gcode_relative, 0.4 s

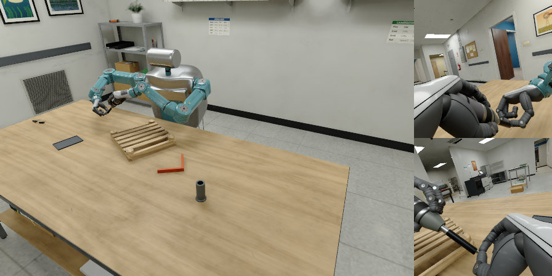R 482 -301 110, 1 84 -54, 100 0 2, 0, tips 17 39 106, 19 52 108, 7 45 63. L 477 -222 197, -8 -65 -76, -74 55 -38, 25, tips 17 -28 123, 24 -68 124, 5 -69 124. Base. Camera 1654 835 761, -81 -31 -49, -35 94 -2

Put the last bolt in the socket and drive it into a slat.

T2 G91 G1 X-0.1 Y0.3 Z0.0 A0.4 B-6.9 C-6.8 S10.0
